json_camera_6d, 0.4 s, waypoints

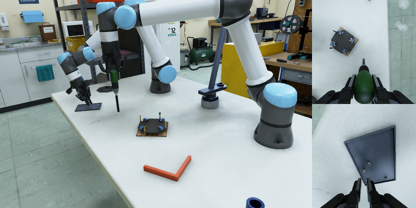R -398 -15 1346, 41 87 29, 19 -39 90, 13. L -189 -130 1023, 5 92 38, -88 22 -42, 36. Camera 1295, -5 -92 -38
{"right": {"position": [-0.398, -0.015, 1.346], "rotation": [-0.895, 0.311, 0.320, 0.187, -0.389, 0.902], "gripper": 0.013}, "left": {"position": [-0.189, -0.130, 1.023], "rotation": [0.475, 0.316, -0.821, -0.879, 0.220, -0.424], "gripper": 0.036}}

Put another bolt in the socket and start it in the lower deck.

{"right": {"position": [-0.415, -0.021, 1.361], "rotation": [-0.911, 0.362, 0.199, 0.046, -0.389, 0.920], "gripper": 0.010}, "left": {"position": [-0.189, -0.130, 1.023], "rotation": [0.475, 0.316, -0.821, -0.879, 0.220, -0.424], "gripper": 0.026}}
